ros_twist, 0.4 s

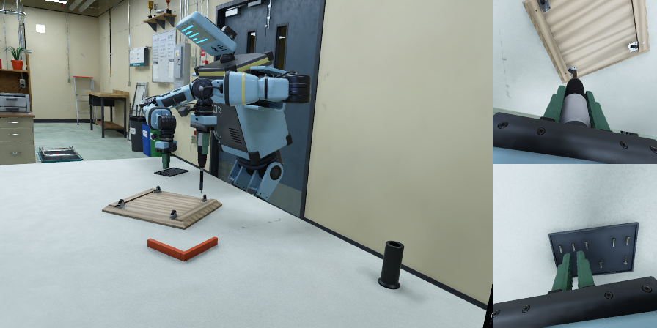R 347 -93 37, 0 1 -100, -81 -58 -1, 9. L 407 403 205, -1 0 -100, 0 -100 0, 31. Base. Camera 966 1506 419, -55 -81 -20, -83 55 6

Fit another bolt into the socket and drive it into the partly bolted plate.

right_twist: {linear: {x: 0.005, y: 0.000, z: -0.044}, angular: {x: 0.00, y: 0.00, z: -0.17}}
right_gripper: {position: 0.010}
left_twist: {linear: {x: -0.001, y: 0.003, z: -0.054}, angular: {x: 0.00, y: 0.00, z: 0.00}}
left_gripper: {position: 0.000}
cmd_vel: {linear: {x: 0.000, y: 0.000}, angular: {z: 0.000}}
